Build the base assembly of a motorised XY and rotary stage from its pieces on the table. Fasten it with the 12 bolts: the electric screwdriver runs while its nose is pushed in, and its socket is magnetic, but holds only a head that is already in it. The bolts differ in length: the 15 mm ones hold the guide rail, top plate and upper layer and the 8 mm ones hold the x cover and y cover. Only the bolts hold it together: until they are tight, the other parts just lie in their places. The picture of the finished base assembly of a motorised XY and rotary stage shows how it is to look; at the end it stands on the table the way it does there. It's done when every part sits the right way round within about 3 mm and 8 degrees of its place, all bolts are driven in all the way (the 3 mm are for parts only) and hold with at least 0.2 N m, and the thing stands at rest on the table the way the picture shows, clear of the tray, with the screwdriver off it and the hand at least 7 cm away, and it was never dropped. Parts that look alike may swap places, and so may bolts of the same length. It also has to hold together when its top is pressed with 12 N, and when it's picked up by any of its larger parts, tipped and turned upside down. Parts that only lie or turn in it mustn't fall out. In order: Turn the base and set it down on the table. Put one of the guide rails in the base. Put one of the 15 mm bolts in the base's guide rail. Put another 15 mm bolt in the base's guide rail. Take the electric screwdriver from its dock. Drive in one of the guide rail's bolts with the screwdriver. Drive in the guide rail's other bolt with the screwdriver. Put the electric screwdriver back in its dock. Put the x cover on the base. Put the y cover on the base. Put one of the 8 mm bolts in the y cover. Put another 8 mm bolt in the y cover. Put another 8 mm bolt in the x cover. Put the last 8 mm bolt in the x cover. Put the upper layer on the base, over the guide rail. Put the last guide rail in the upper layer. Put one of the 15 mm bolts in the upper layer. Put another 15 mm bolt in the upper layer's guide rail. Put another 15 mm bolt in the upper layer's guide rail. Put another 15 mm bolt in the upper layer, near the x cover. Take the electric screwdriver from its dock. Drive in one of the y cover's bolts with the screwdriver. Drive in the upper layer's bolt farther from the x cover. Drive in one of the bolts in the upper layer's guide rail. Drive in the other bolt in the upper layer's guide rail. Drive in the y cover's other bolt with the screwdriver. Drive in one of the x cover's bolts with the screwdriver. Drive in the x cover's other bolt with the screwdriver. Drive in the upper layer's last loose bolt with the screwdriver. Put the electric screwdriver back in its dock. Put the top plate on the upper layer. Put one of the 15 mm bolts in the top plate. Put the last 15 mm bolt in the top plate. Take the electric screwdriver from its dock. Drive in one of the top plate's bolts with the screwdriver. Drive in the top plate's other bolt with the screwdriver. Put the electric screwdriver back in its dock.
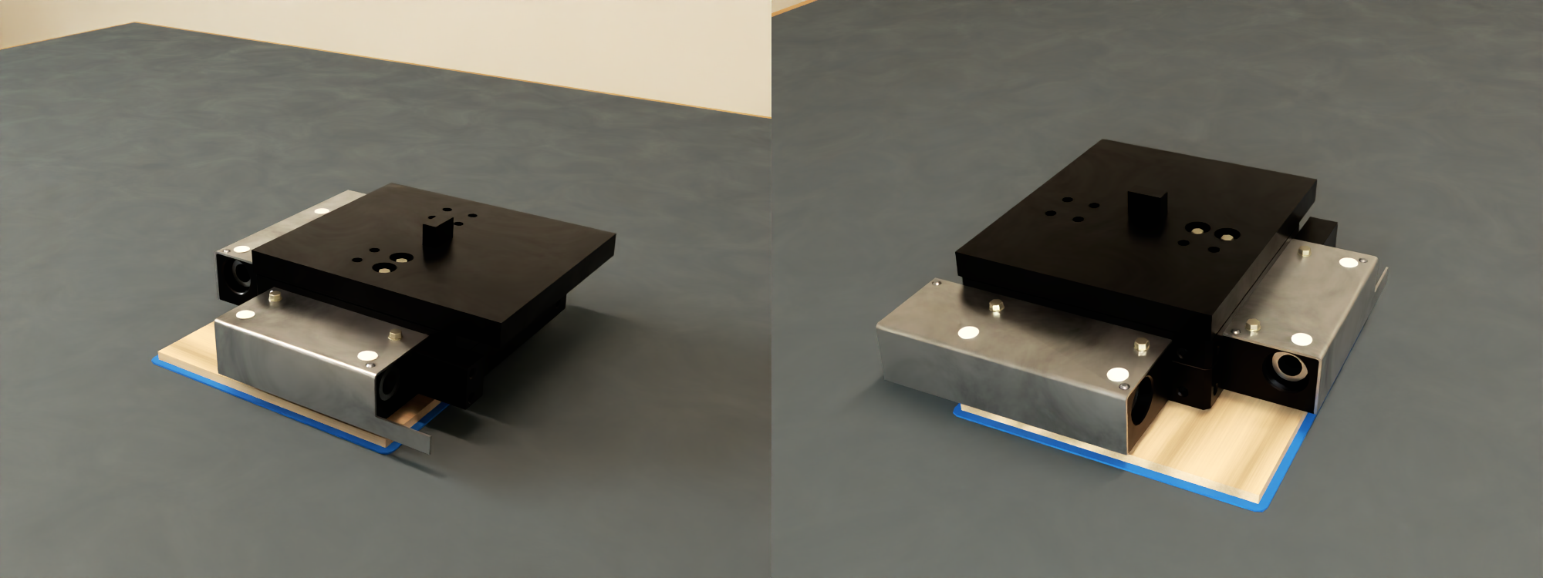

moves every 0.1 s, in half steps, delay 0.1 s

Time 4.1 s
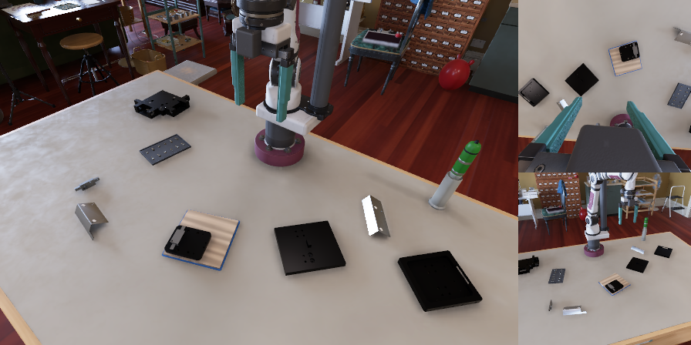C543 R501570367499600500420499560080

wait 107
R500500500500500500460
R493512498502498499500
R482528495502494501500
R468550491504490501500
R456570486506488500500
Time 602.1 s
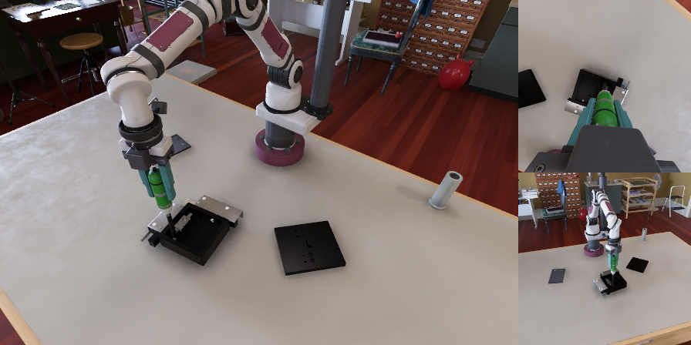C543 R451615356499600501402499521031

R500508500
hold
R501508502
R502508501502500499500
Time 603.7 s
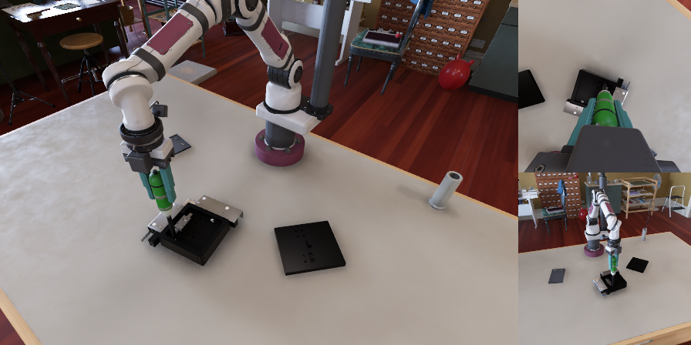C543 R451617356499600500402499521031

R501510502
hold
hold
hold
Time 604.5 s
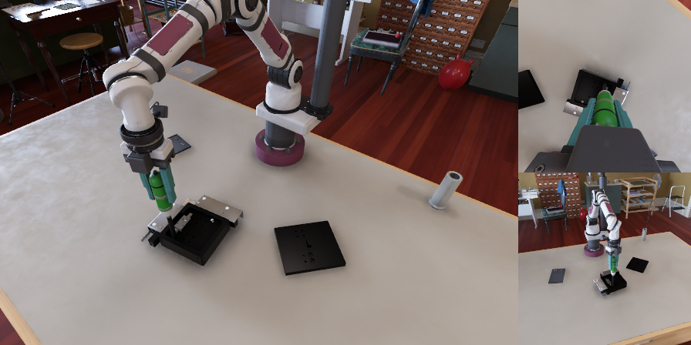C543 R451617356499600501402499521031

R501508502
hold
hold
hold
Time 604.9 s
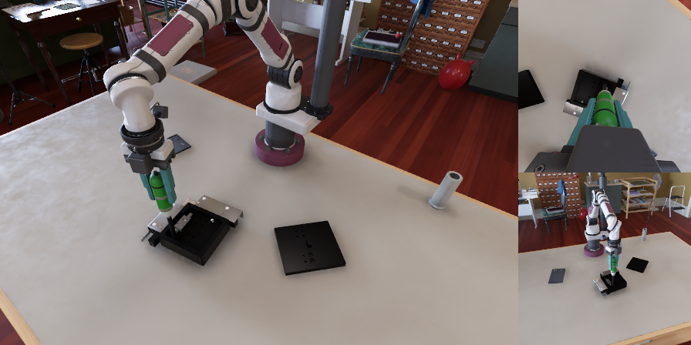C543 R451617356499600501402499521031

R501510502
hold
hold
hold
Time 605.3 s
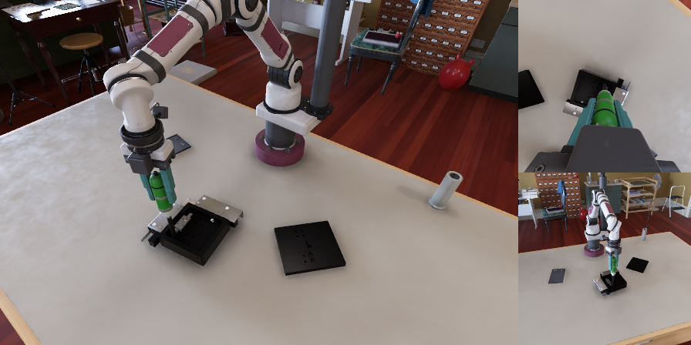C543 R451617356499600501402499521031

hold
hold
hold
hold
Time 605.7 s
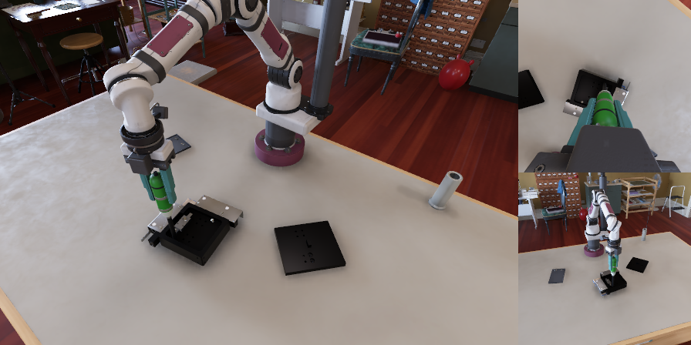C543 R451618356499600500402499521031

R501508502
hold
hold
R502508501
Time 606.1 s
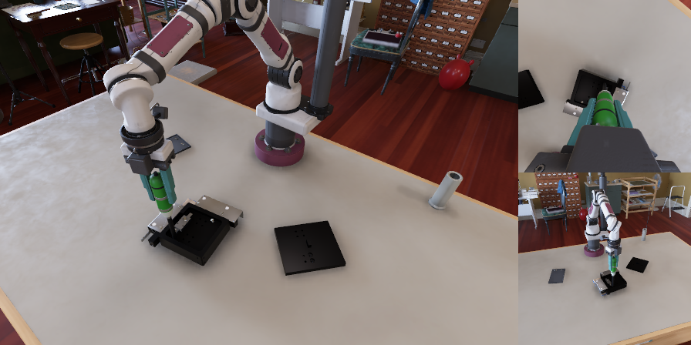C543 R451618356499600500402499521031

hold
R501508502
hold
R501508502
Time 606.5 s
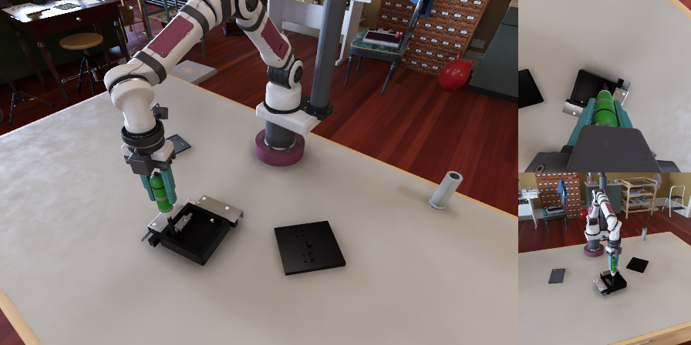C543 R451618356499600501402499520031

hold
hold
hold
R501502502
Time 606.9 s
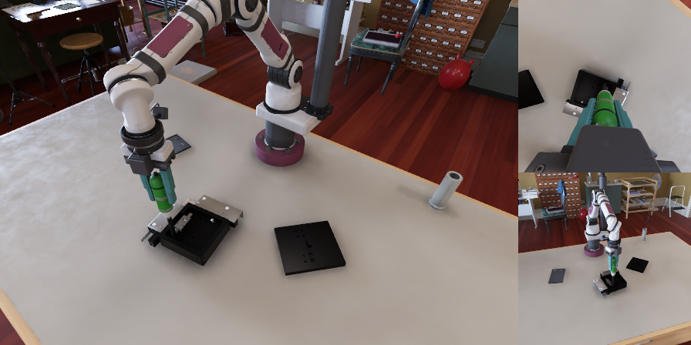C543 R451618356499600501402499521031

R500494500
R501486502
R501480502
R499474509
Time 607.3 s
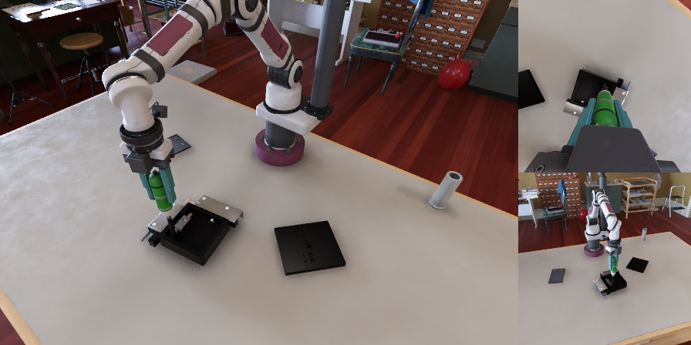C543 R451616356499600501402499521031

R498476520
R497484524
R496494514
R497502505
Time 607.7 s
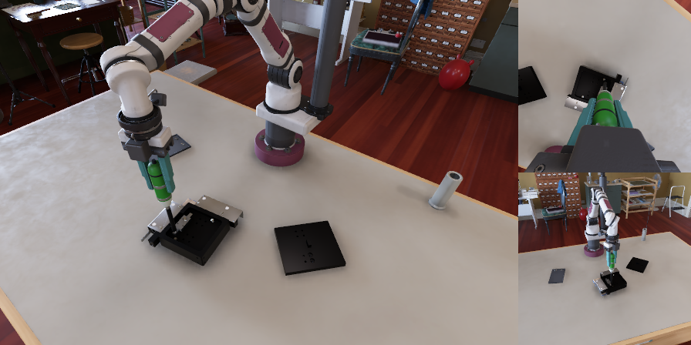C543 R450612360499600501402499521031

hold
hold
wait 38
R501498502
R501500502
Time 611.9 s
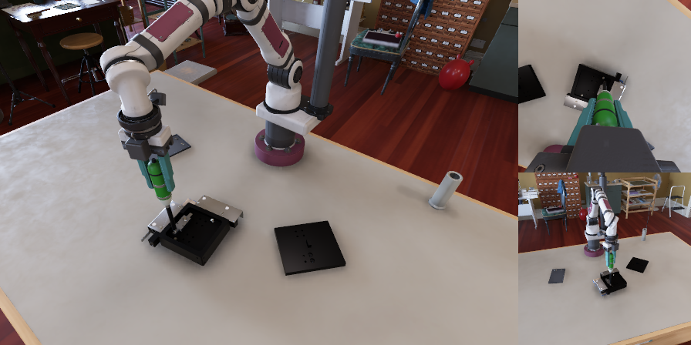C543 R450612360499600501402499521031

hold
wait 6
R500500500
R500504500
R500508500
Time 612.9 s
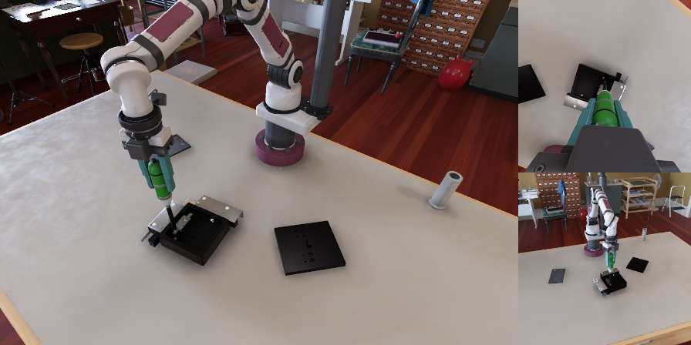C543 R450613360499600501402499521031

R500508500
R500510500
hold
hold
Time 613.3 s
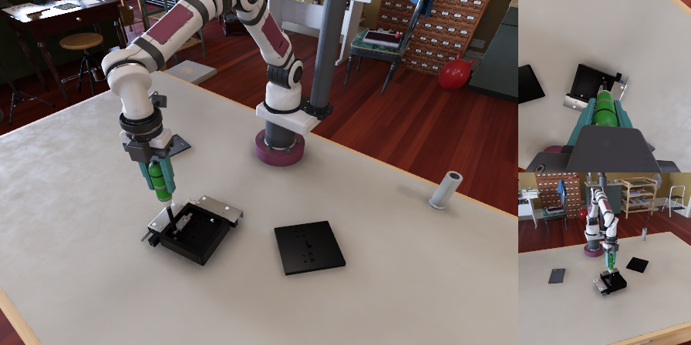C543 R450614360499600501402499521031

hold
hold
R501506502
R501508502
